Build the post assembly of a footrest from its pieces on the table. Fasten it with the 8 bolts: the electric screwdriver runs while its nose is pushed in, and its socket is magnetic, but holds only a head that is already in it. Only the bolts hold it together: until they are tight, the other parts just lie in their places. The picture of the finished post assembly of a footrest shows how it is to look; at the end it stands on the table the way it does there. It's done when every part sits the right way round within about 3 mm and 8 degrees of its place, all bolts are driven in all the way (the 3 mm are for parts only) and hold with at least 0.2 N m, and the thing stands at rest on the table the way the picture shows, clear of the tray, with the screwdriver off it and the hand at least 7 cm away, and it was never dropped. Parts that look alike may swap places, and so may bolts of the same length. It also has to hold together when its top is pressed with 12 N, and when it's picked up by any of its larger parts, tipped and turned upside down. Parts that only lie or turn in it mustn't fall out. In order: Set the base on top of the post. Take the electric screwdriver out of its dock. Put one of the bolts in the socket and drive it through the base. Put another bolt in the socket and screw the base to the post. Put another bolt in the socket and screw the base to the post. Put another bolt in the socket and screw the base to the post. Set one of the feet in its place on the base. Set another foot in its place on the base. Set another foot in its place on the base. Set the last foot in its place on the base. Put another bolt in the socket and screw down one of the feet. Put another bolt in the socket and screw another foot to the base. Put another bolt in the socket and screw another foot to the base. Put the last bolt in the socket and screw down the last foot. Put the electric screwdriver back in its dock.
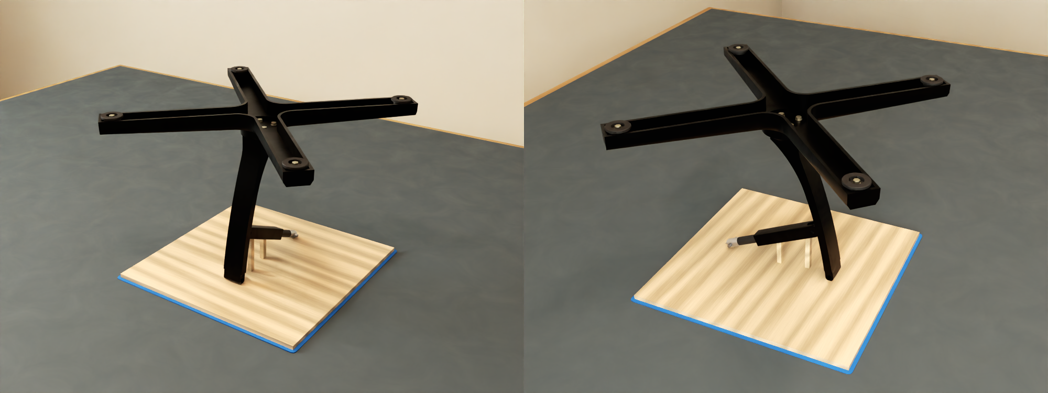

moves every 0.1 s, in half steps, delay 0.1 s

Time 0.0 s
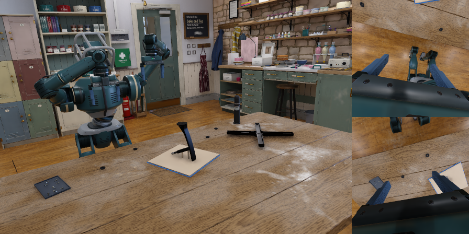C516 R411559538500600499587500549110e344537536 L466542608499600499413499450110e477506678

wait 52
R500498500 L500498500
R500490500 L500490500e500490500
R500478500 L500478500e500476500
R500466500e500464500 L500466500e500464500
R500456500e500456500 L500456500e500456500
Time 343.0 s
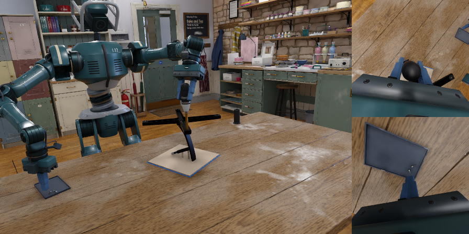C516 R367620453499600499597501477000e316539500 L505548472475590463416499554034e499505565

hold
hold
hold
hold
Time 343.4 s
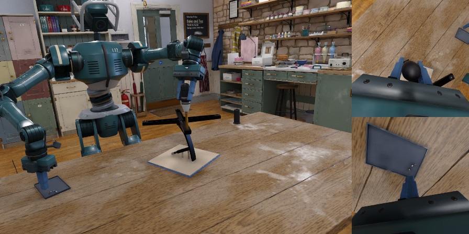C516 R367620453499600499597501477000e316539500 L505548472475590463416499554034e499505565

hold
hold
hold
hold
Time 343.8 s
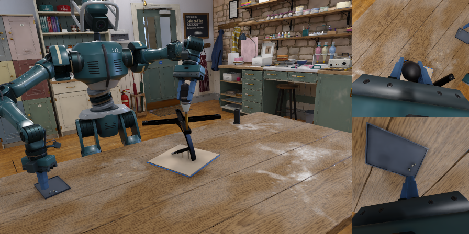C516 R367620453499600499597501477000e316539500 L505548472475590463416499554034e499505565

hold
hold
hold
hold
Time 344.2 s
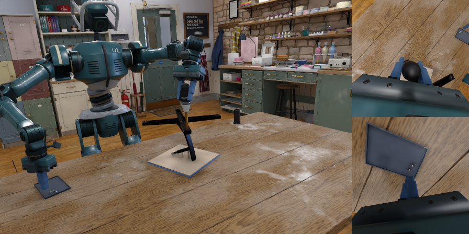C516 R367620453499600499597501477000e316539500 L505548472476590463416499554034e500505566

hold
hold
hold
hold
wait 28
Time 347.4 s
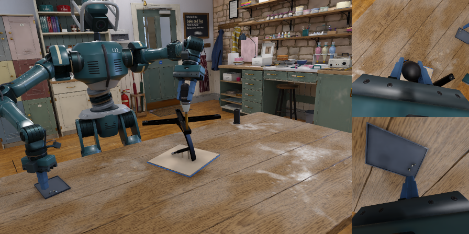C516 R367620453499600499597501477000e316539500 L505548472475590463416499554034e499505565

hold
hold
hold
hold
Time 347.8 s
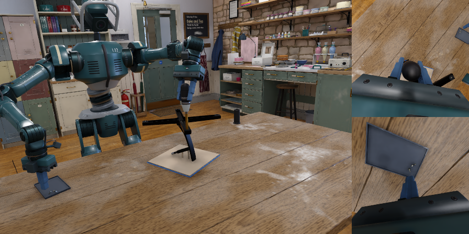C516 R367620453499600499597501477000e316539500 L505548472475590463416499554034e499505565

hold
hold
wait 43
R500502500500502500514
R500502500500506500510
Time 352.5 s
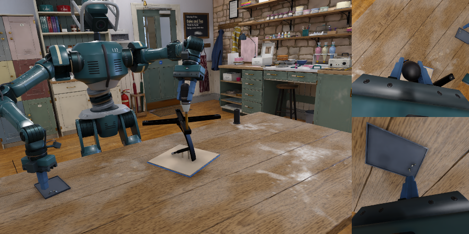C516 R367620453499600499597501477003e316539500 L505548472475590463416499554034e499505565

R499502502500514500500
R499502502500528500500
R496502502500540500500
R496506502500540500500
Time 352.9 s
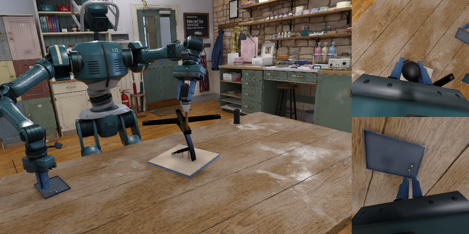C516 R367620454499600499591500459010e315539500 L505548472475590463416499554034e499505565

R496510502500534500500
R497512501500522500500
R500512500
R501510498
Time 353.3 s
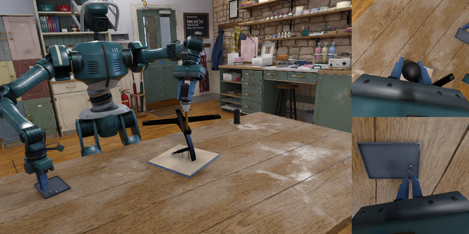C516 R366623454499600499583500444010e315540501 L505548472475590463416499554034e499505565

R501510498
hold
R500504500
hold
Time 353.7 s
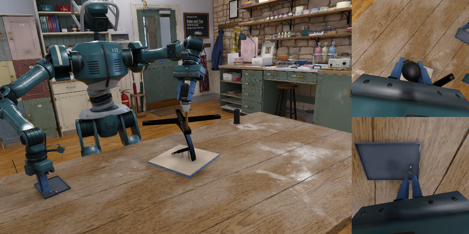C516 R366624454499600499583500445010e316541501 L505548472475590463416499554034e499505565

R500502500
hold
R501502498
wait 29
R502500501
R504502505503502499500
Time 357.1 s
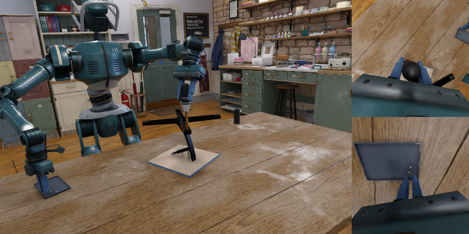C516 R366624454499600499583500445010e316541501 L505548472475590463416499554034e499505565

R505504506
R509506508500502500500
R509506508
R505508506
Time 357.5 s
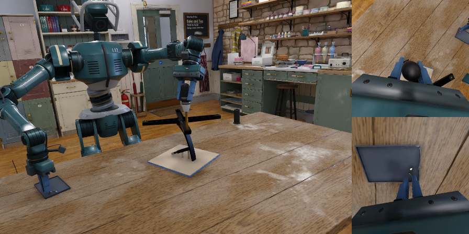C516 R367625456499600499583500444010e316541501 L505548472475590463416499554034e499505565

R503510502
R503510499
R501508498
R500506500
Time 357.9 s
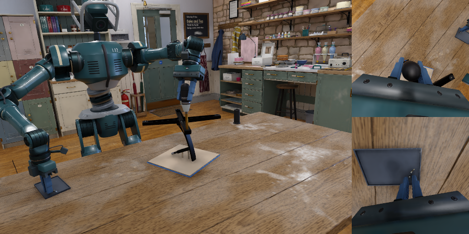C516 R368626456499600499583500444010e317542501 L505548472475590463416499554034e499505565

R500506500
R500506500
hold
R500504500
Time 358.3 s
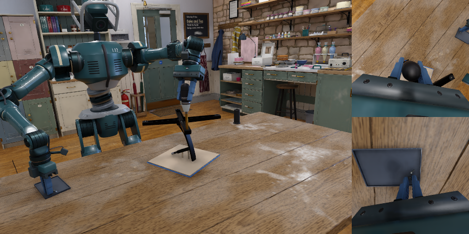C516 R368627456499600499583500444010e317542501 L505548472475590463416499554034e499505565

R501504498
hold
hold
hold
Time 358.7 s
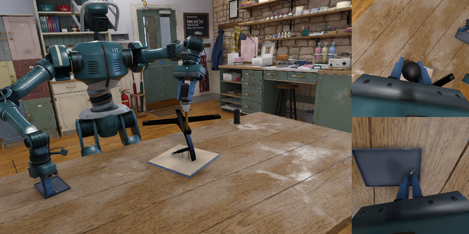C516 R368628456499600499583500444010e317543501 L505548472475590463416499554034e499505565

R502500501500500500490
hold
hold
hold
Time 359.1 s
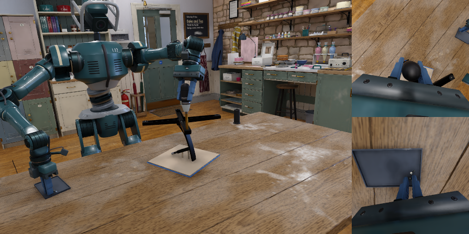C516 R368628457499600499583500444010e317543501 L505548472475590463416499554034e499505565

hold
hold
hold
R501502498
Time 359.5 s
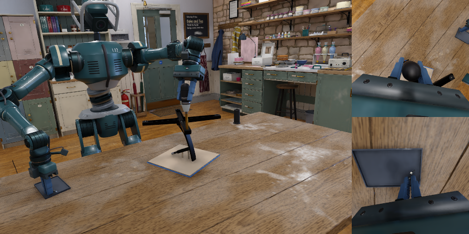C516 R368628456499600499582500443006e317543501 L505548472475590463416499554034e499505565

R501500498
R501496498
R499492502
R497490508
R493492514
R489496519
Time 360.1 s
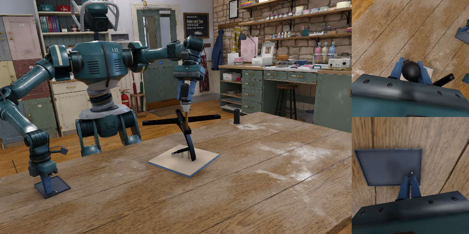C516 R367626458499600499583500444006e315541502 L505548472475590463416499554034e499505565

R489502519
R494508513
R499512504
R502512501
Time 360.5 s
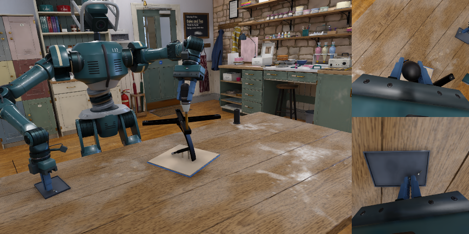C516 R365626461499600499582500443006e312541503 L505548472475590463416500554034e499505565

hold
R500504500
R501502498500500500515
R501502498500500500505
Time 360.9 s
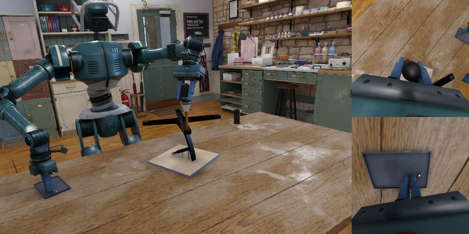C516 R366628461499600499583500444006e313542503 L505548472475590463416499554034e499505565

hold
hold
R498500499
R496500495
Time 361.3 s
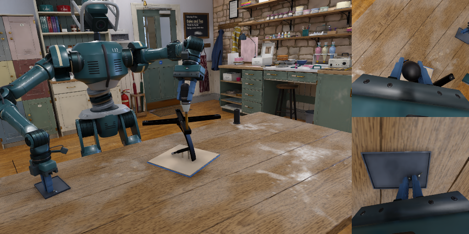C516 R366628461499600499583500444011e313542503 L505548472475590463416499554034e499505565

R496502492
R497502491
R497504493
R498504496
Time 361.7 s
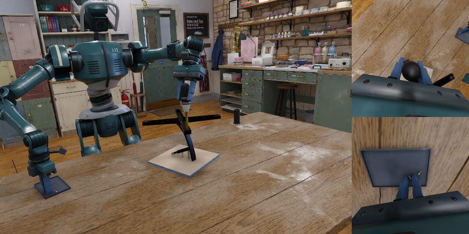C516 R365628459499600499583500444011e313542503 L505548472475590463416499554034e499505565

R499504497
R499504497502502501489
hold
R501504498500500500500
